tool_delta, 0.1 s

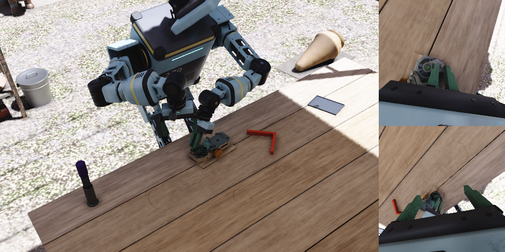R -118 1021 1269, 0 100 0, -100 0 -7, 104. L -82 1225 1425, -38 85 -37, -70 0 72, 14. Base. Camera 1288, -5 62 78, 100 8 0

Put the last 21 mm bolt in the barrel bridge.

L500500500500500500509
